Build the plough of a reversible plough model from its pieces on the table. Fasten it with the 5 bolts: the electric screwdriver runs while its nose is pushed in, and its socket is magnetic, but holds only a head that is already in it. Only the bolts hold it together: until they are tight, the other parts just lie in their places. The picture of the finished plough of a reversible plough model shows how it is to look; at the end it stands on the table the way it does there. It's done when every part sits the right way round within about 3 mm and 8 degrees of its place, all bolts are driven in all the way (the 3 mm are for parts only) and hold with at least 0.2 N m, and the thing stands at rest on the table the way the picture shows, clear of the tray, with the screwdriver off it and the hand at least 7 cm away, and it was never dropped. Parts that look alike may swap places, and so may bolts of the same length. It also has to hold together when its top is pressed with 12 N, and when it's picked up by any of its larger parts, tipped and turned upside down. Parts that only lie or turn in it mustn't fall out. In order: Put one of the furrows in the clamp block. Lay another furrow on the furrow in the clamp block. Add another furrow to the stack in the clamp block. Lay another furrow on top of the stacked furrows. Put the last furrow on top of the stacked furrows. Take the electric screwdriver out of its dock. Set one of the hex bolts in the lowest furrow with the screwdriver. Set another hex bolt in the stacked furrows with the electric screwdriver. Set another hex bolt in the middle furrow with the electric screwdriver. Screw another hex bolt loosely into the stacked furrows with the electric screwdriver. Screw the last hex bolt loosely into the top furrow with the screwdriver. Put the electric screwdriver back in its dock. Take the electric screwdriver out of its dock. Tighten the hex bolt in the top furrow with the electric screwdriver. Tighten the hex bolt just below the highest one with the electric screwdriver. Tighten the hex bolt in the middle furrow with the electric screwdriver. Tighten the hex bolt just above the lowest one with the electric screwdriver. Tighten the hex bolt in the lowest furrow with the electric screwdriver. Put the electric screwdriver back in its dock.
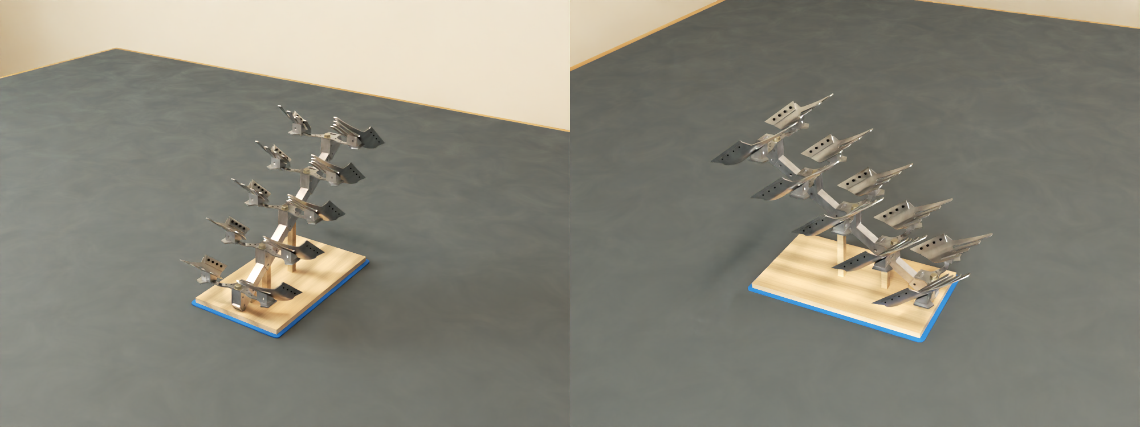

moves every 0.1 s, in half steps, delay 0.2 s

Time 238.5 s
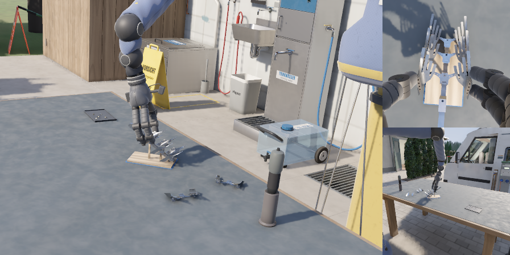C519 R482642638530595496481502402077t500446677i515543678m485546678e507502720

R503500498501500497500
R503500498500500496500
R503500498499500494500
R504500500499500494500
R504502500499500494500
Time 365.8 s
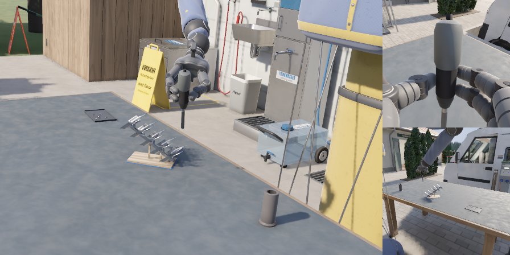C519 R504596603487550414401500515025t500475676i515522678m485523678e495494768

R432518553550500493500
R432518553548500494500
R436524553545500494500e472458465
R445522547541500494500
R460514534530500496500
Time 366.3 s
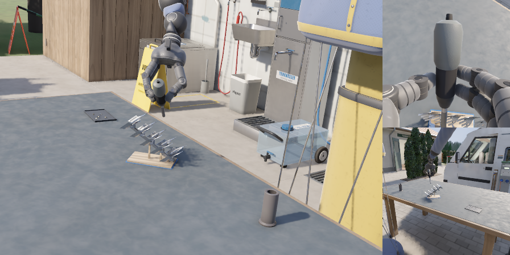C519 R484604620492582444401500515025t500475676i515522678m485523678e491481765

R477508523522500498500e488502479
R482508520518500499500e498526492
R484508519518500499500e503544498
R481508519516500500500e506550499
R475516529520498498500e501544490
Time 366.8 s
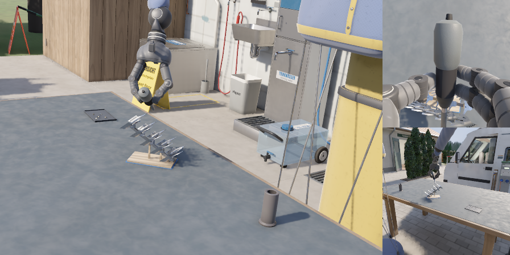C519 R477607627494591460401500515025t500475676i515522678m485523678e489483761

R462526549528496497500
R454524563533490496500
R460520573528482497500
R470514581520472498500
R481506589512462497500e514484527
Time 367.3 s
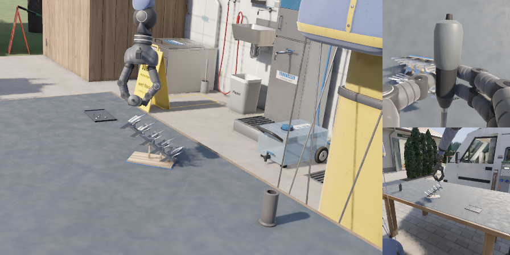C519 R467614644500598482400501504025t500475676i515522678m485523677e487488757

R487498594506456499500
R486494597502454499500
R488494603498452497500e536480555
R484490605497452495500
R482488609498454497500
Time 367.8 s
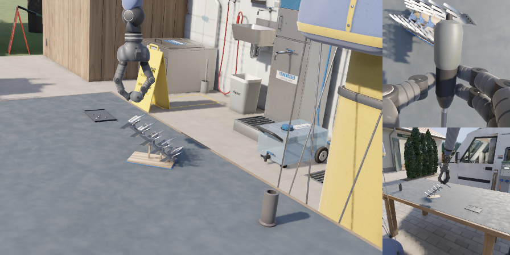C519 R463615668509599486406503466025t500475676i515522678m485523677e495483770

R482490614495452496500
R479488620495452496500e536484544
R477488624493452497500
R474496623493454497500
R471514623493456497500
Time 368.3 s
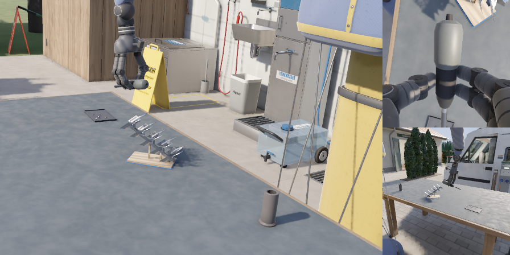C519 R458613701518597487431503428025t500475676i515522678m485523677e506478784

R473538603495464496500e496504493
R484568566496476498500
R494590532500486500500
R500598512
R502586499501500502500
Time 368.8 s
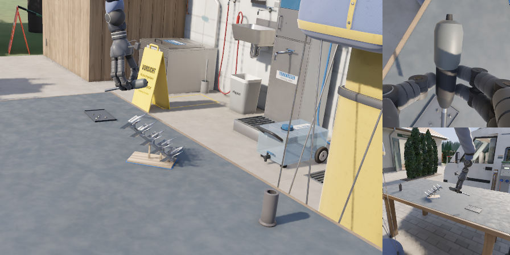C519 R452628724526596488455501411025t500475676i515522678m485523677e506481783

R505572497i500482493e473530463
R505556497
R503540498
R505524497
hold
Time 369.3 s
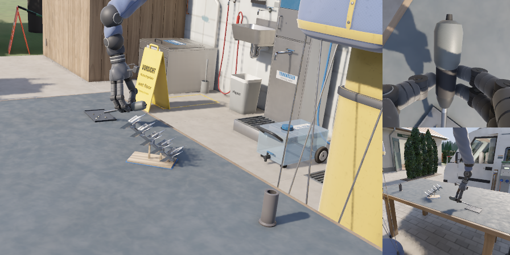C519 R452649724526596488455501411025t500475676i515522678m485523677e500489775

hold
R502494499
hold
hold
hold
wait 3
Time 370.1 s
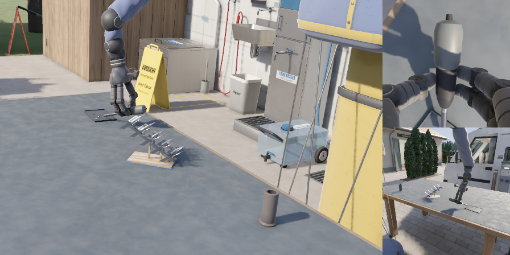C519 R452649724525596488455501411025t500475676i515522678m485523677e500489774

R502492499
hold
hold
R504494500
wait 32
Rm500485495
hold
hold
hold
hold
hold
hold
hold
hold
hold
hold
hold
hold
hold
hold
hold
hold
hold
hold
hold
hold
R497496502
R485498509499500498500
R478500513
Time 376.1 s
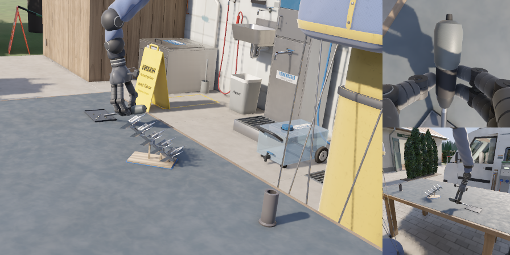C519 R452649724525596488455501411025t500475676i515522678m485523677e500489774

R478504513499498498500
R483506510
R488502507
R490498506
R485496509
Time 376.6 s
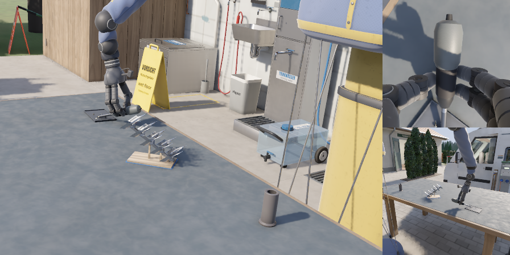C519 R446651727527596487455501411025t500475676i515522678m485523677e497492771

R477494512
R473494514
R473494514
R476494514
R480494510
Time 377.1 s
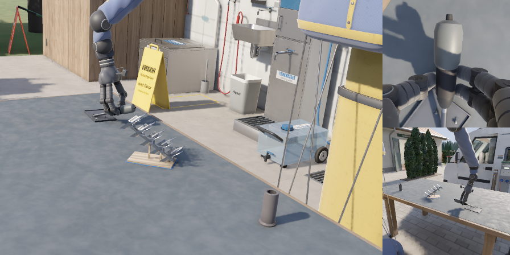C519 R438651731527596487455501411025t500475676i515522678m485523677e495493767

R488494507
R493494504
hold
R501494497500502500500
R500494493500508500500
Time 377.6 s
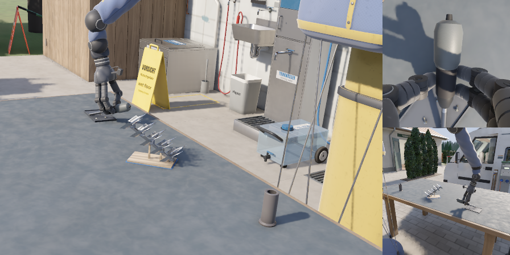C519 R435651733527596487455501411025t500475676i515522678m485523677e494494765

R497496488500514500500
R495496484500518500500
R493494481500520500500
R491492482500522500500
R493494485498520501500
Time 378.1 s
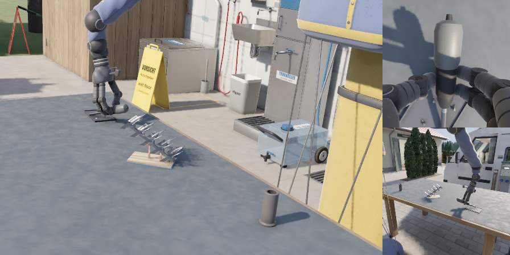C519 R434652729525596484444501417025t500475676i515522678m485523677e494495765

R496494489498514501500
R498494492500510500500e492506486
hold
R500494500
R500494507
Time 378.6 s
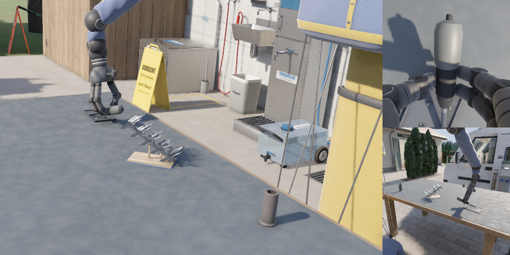C519 R431651726523596481434501425025t500475676i515522678m485523677e494495765

R497494514
R494494518
R489494521
R487494524
R486494527
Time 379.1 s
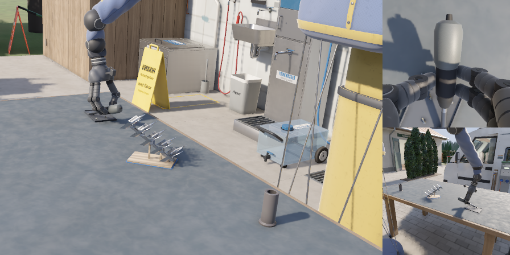C519 R429651731523595481434501425025t500475676i515522678m485523677e494496765

R488494526
R490494522
R496494516
R499494510
hold
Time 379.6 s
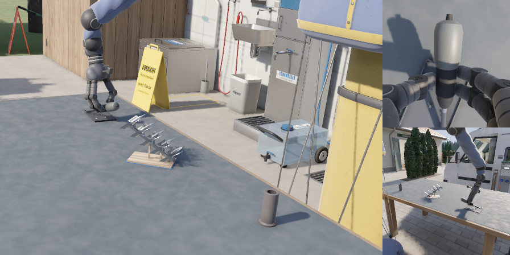C519 R426651737523595481434500425025t500475676i515522678m485523677e493497764

R503496498
R506496494
R508494490
R509492488
R509494488
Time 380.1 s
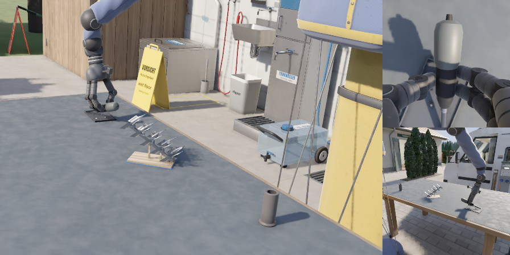C519 R426652736523596481434501425025t500475676i515522678m485523677e493497764

R506494494
hold
hold
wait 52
R503494501498500501500
R504494502494504506500
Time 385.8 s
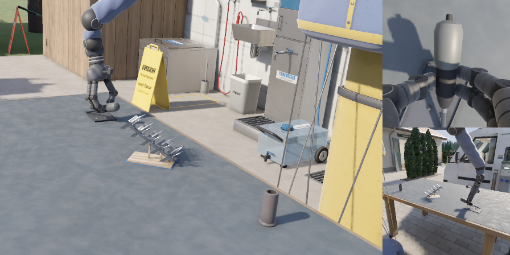C519 R427652735523596481434501425025t500475676i515522678m485523677e494497764

R504494507490506511500
R504494511485508514500
R503492510482508513500
R503492510482508513500
R501492506483508515500
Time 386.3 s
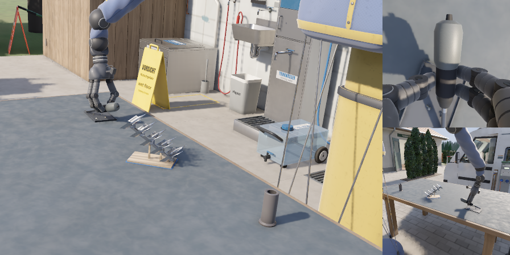C519 R426651736512594469430485430025t500475676i515522678m485523677e500495774

R501496506489506509500
R501498506493504504500
R499498503
R500496504
R499494503
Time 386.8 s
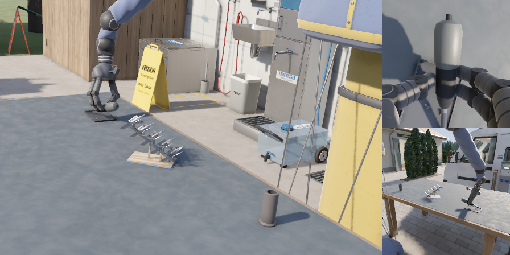C519 R426652738505592462429477434025t500475676i515522678m485523677e505494779

R499494503
hold
R499496503
R498498504
R498496504502500499500
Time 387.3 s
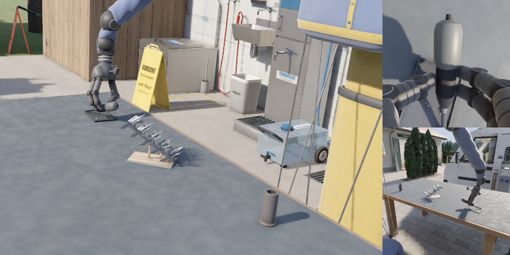C519 R425652738505592462429477434025t500475676i515522678m485523677e505494779

R499496503507496496500
R498496501513494490500
R497496499514494489500e457514444
R497494499516492488500
R497494499516492488500t500521492
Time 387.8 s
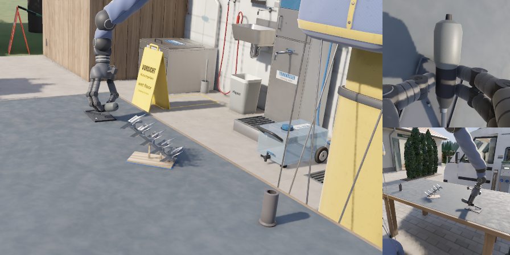C519 R425652738513594470431487429025t500475676i515522678m485523677e500495774

R497494499516492488500
R498494501516494488500
R497494499516494488500
R497494499516492488500
R499494498515492486500
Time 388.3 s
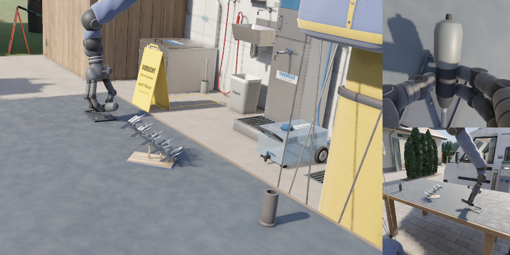C519 R425652738524595482434503425025t500475676i515522678m485523677e491498761

R499496498515492486500
R499496498516492488500m500486496
R499494498516492488500
R499494498516492488500
R499494498516492488500
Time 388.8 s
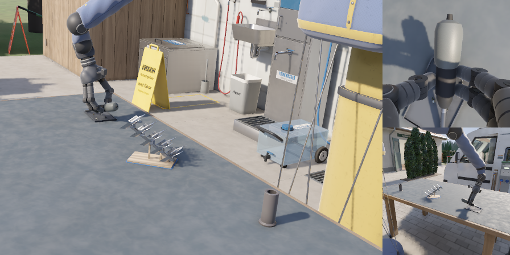C519 R424652737536593497441520422025t500475676i515522678m485523677e483502742

R502496499516492488500
R503496501516492488500
R503496501516492488500e491582358
R503494498516492488500
R502492496515492491500m500486495
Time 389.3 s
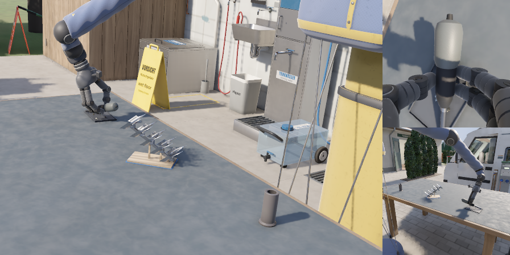C519 R424652738547587512450538422025t500475676i515522678m485523678e478513717

R504492495i500481493
hold
R511492503502498499500e501506490
R512490500e495494496
R512488497e493484504
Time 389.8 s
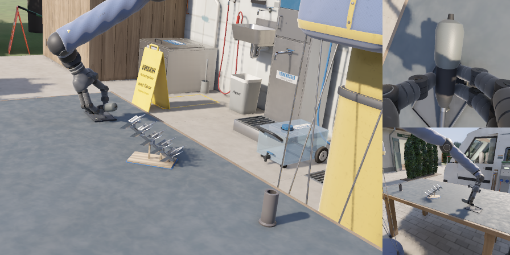C519 R424652737550585518454544423025t500475676i515523678m485523678e478522702

R514486496
R516484495496502505500e493466542
R516482495490506511500
R515480498487508513500
R516484500484508512500
